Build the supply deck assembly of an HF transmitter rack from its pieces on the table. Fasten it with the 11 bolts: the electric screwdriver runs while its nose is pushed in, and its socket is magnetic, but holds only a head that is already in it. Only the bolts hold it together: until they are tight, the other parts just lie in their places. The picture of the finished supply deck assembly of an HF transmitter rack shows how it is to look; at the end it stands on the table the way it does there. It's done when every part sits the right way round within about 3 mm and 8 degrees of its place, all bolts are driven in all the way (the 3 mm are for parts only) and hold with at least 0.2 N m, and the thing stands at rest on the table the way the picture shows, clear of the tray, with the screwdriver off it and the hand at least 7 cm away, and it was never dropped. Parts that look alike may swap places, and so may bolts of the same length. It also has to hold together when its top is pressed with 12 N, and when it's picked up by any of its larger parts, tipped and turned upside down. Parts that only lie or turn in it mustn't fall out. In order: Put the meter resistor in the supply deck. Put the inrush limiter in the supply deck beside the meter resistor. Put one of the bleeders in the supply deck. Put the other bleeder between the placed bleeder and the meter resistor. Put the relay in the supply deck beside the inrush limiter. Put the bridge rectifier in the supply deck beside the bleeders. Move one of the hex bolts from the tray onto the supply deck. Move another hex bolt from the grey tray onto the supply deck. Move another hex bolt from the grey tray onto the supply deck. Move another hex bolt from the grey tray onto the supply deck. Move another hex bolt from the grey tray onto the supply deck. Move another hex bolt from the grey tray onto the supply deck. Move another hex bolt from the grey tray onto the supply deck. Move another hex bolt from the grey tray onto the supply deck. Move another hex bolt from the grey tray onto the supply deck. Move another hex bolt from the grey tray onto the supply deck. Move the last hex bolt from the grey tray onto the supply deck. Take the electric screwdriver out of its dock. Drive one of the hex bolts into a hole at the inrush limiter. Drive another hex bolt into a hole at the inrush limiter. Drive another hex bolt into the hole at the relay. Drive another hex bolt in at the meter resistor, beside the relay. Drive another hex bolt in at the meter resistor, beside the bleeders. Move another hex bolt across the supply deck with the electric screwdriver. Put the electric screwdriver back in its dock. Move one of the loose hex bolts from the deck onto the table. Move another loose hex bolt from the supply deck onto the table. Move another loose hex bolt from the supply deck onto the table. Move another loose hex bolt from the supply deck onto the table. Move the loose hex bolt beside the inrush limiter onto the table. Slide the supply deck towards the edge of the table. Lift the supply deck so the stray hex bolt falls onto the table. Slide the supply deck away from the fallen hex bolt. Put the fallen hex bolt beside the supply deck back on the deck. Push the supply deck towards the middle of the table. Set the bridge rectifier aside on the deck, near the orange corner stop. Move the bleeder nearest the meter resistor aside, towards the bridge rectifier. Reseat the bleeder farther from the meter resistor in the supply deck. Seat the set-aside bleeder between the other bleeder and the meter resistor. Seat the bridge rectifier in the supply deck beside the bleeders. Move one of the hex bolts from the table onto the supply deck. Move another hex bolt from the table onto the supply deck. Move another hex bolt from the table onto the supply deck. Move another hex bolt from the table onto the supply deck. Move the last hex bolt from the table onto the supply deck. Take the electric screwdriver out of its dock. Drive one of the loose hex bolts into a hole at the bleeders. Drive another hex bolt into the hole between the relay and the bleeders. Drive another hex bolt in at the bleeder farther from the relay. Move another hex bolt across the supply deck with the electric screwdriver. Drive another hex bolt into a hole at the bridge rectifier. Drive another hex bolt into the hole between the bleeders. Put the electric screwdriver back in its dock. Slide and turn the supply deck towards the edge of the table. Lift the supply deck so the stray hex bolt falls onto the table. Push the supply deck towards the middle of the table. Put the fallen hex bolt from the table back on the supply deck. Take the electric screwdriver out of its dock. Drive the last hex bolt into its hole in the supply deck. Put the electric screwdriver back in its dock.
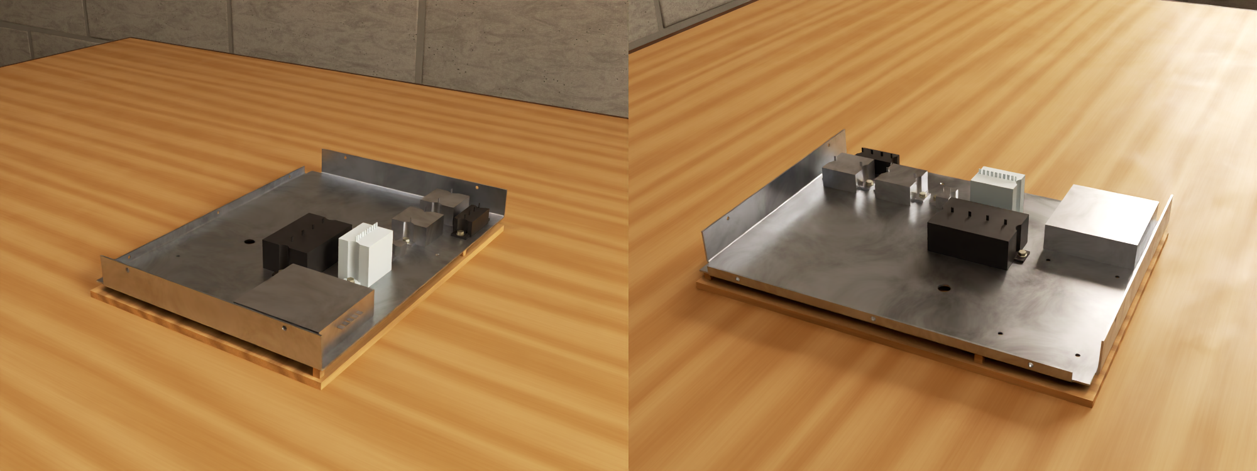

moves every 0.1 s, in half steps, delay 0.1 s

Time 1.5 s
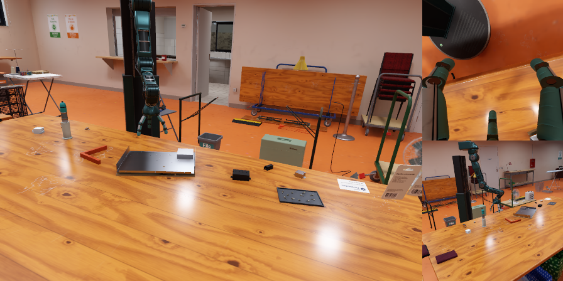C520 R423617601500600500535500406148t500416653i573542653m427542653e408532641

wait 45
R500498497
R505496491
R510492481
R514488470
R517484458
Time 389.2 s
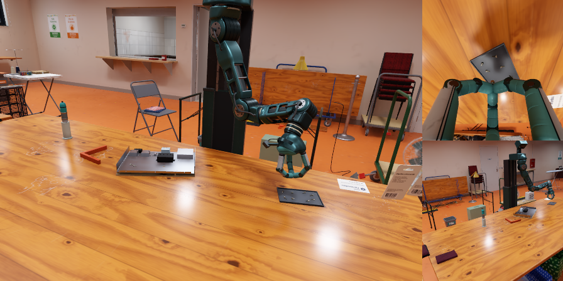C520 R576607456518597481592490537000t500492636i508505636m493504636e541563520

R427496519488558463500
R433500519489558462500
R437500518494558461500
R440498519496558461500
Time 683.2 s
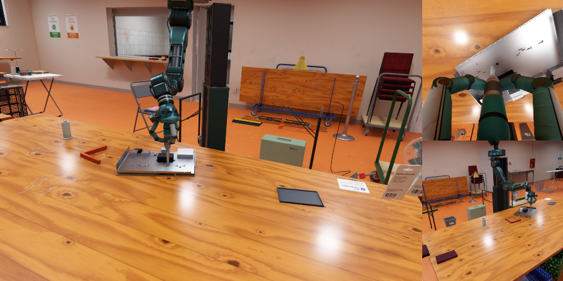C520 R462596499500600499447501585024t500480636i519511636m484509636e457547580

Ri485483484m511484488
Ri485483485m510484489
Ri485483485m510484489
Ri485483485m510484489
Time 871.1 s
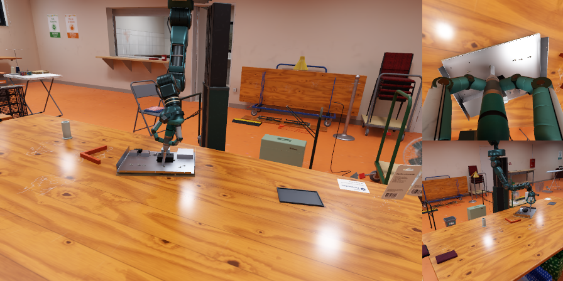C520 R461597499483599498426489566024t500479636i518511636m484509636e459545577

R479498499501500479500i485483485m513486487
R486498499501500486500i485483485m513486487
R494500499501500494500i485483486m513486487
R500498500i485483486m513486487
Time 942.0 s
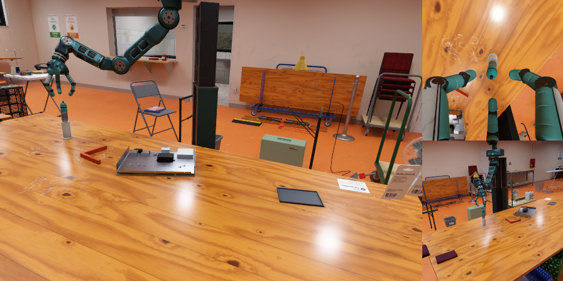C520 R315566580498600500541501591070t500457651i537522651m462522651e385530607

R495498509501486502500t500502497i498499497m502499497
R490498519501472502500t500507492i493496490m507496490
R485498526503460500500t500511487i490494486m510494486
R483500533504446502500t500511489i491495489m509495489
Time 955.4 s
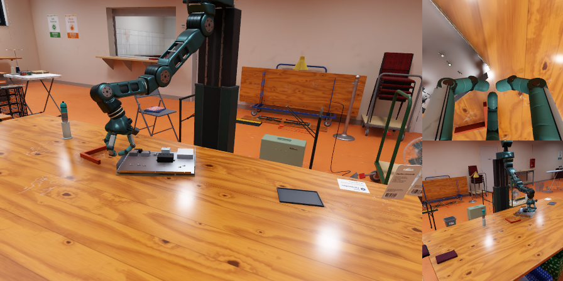C520 R414606484487598487409483462014t500484637i513508637m486508636e447534535

R512500514507568486500
R509500514505568488500
R510500515502568490500
R511502517500568490500
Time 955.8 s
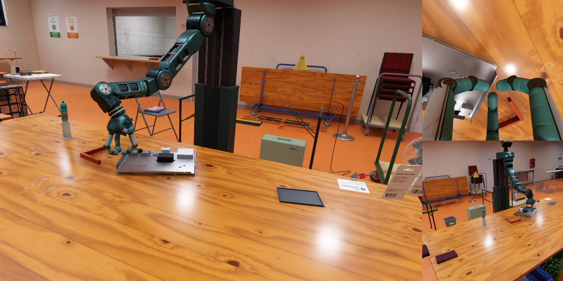C520 R417605487492600497401492510014t500484637i513508637m486508636e447538540

R513502518498568491500
R513502518499570493500
R513504518499570496500
R513504518500570497500
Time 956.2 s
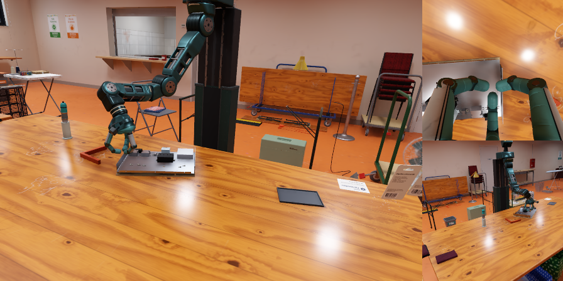C520 R420606491497600500418498557014t500484637i513508637m486508636e452547549

R515506518500568497500
R517508520499568498500
R517512520500568500500
R515514518500566500500
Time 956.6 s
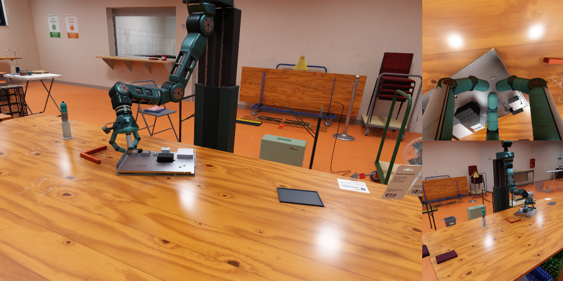C520 R423607494500600500456500590014t500484637i513508637m486508636e460555558

R513522513500558503500
R510532509501548504500
R508536506504534507500
R504538505504522507500
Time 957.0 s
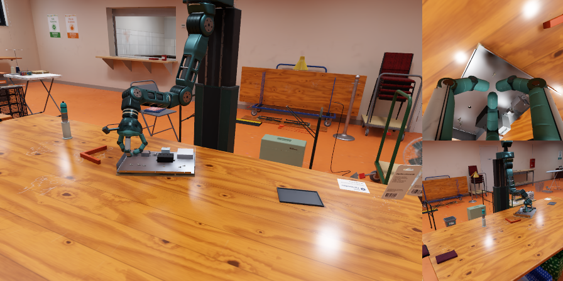C520 R425612497499600501497499600015t500484637i513508637m486508636e468559564

R503538503502510506500
R501536502501504504500
R500530500503502503500
R498522501501500502500
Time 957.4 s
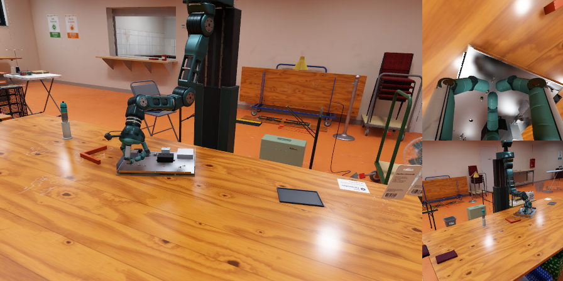C520 R426619498495600503508497600015t500484637i513508637m486508636e471560566

R498514501
R501510502
R501506502
R501506502t500501500i499499500m501500500
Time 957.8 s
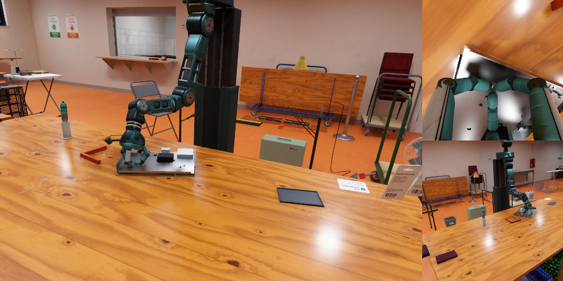C520 R426623498494600504508497600014t500485636i513508637m486508636e471560566

Rt500505500i496497500m504498500
R501504502500498500500
Rt500504501i495497500m504498501
R498504501502498499500t500504501i495497500m503498501
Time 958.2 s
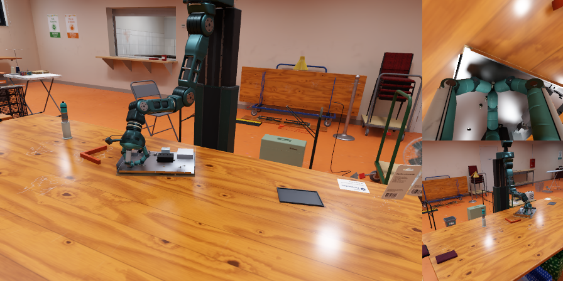C520 R426623498494600503508497600007t500489636i510506637m489506636e471560566

R500504503503496500500t500504501i495497500m503498501
Rt500502501i498499500m504498501
R501506502500498500500t500500499m502499500
Rt500502498i496498497m502499498
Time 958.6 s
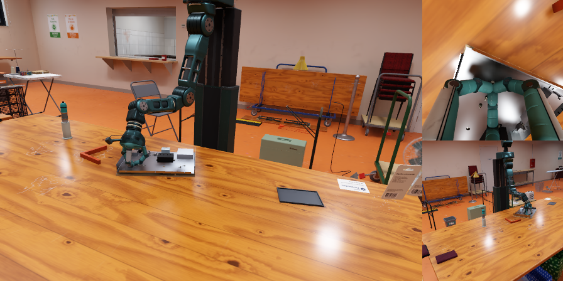C520 R426623498493600503506497600000t500492637i507504638m492504637e471560565

Rt500504497i494497495m504498496
Ri495497496
hold
hold
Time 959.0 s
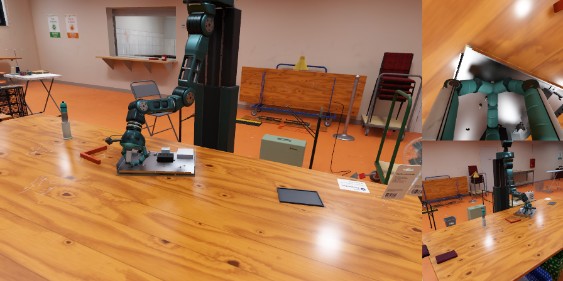C520 R426623498494600503505497600000t500492636i507504637m493504636e471560566

R500504503
R500502503
R500500503
R501492502
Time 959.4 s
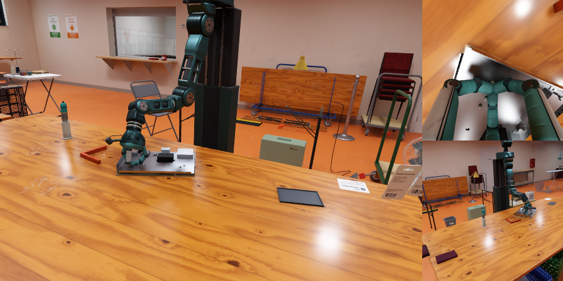C520 R426623498494600503505497600000t500492636i507504637m493504636e471560566

R500480500500500497500
R500466497497500497500
R499456498496500495500
R500454500496502493500
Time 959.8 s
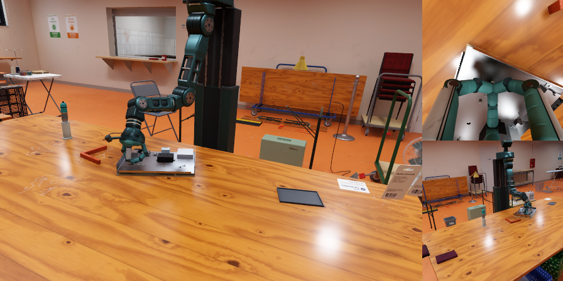C520 R426619498495600502505498600000t500492636i507504637m493504636e471560566

R498458501498502494500
R498470501499500496500
R500482500499500496500
R500490500
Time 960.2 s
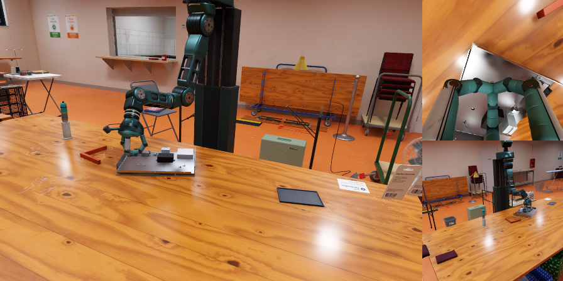C520 R426611498499600500506500600000t500492636i507504637m493504636e470560566

hold
hold
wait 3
R498500501
R494500508500504500500
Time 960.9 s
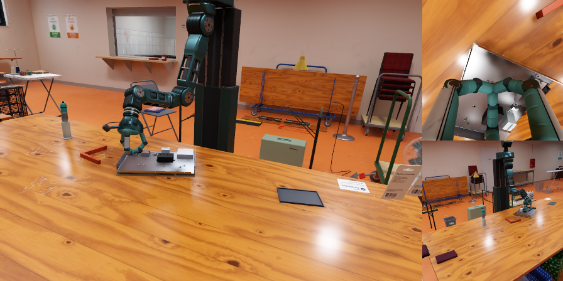C520 R426609498500600500506500600000t500492636i507504637m493504636e469560566

R484500518500508500500
R472500531500512500500
R461500543500518500500
R451502559500524500500
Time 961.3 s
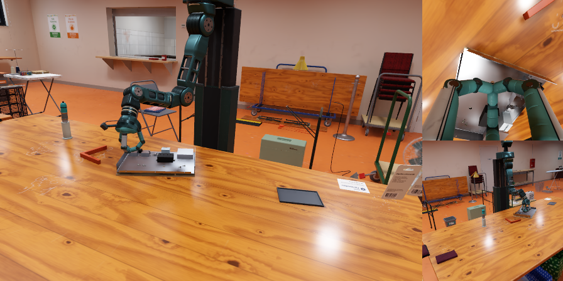C520 R421609503500600500513500599000t500492636i507504637m493504636e469560567

R442504571500528500500
R436502576501530502500
R435502578501530502500
R435500578501530502500
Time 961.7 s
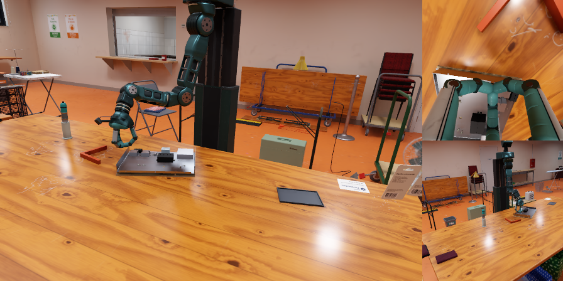C520 R409610518500600500533500594000t500492636i507504637m493504636e468561572

R436500579500530500500
R436498579501530502500
R436498579501530502500
R433502579501530502500
